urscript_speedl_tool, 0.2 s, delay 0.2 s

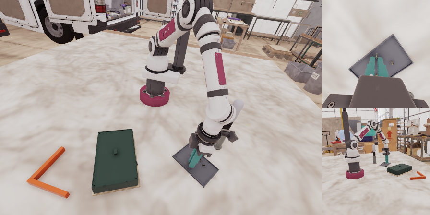R 158 471 293, -7 100 0, 3 0 100, 6. Camera 1258, 6 62 78, 99 -10 0

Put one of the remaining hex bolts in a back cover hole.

speedl(in_tool([0.000, 0.000, 0.000, 0.00, 0.00, 0.00]), a=5)
rq_move(255)
